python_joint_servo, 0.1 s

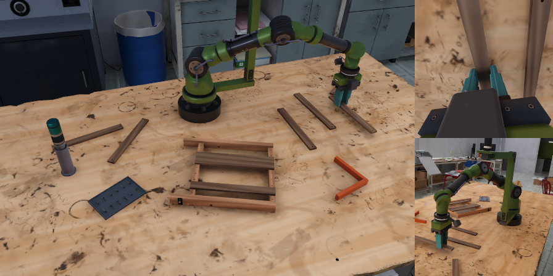R joints -59 59 30 62 -50 78 63, 154 538 36, 1 0 -100, 6 -100 0, 26. Camera 1163 -335 857, -74 23 -64, 30 95 0
arm.servo_j([-1.033, 1.025, 0.525, 1.077, -0.878, 1.366, 1.091])
arm.gripper.move(0.026)

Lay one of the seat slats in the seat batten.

arm.servo_j([-0.943, 0.917, 0.542, 1.221, -0.848, 1.331, 1.189])
arm.gripper.move(0.022)
